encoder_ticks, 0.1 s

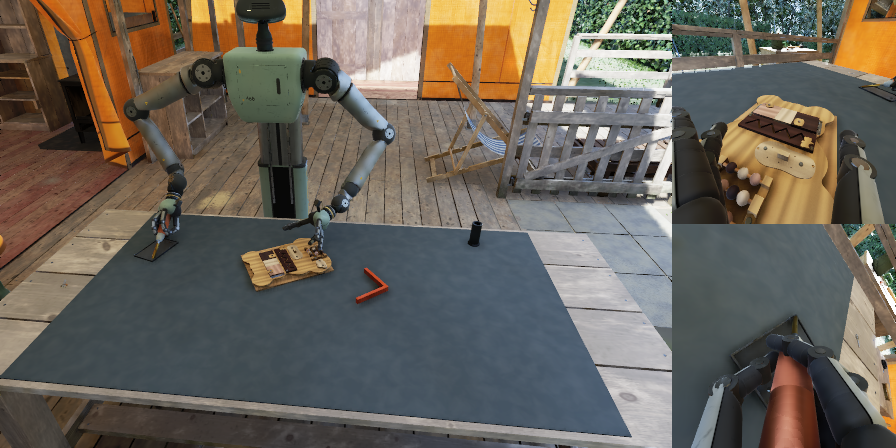R joints 16 70 -97 104 51 -27 106, 394 -400 54, 80 -4 -60, 44 -64 63, 24, tips 0 -12 143, 23 -10 143, 0 30 147, -23 -3 145. L joints -15 48 -44 98 14 20 118, 420 161 94, 74 -64 -21, -65 -76 0, 126, tips 0 76 145, 23 -102 130, 0 -74 147, -23 -102 129. Torso joints 860. Base. Camera 1806 425 987, -85 -7 -52, -8 100 0
2228,2847,944,3235,2625,1738,3253,24,0,-12,143,23,-10,143,0,30,147,-23,-3,145,1874,2593,1552,3161,2204,2279,3394,126,0,76,145,23,-102,130,0,-74,147,-23,-102,129,860,0,0,2048

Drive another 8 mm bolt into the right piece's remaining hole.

2230,2839,939,3228,2640,1731,3141,10,0,10,131,23,-9,143,0,-3,135,-23,-4,145,1874,2593,1552,3160,2204,2279,3394,126,0,76,145,23,-103,128,0,-74,147,-23,-102,129,860,0,0,2048
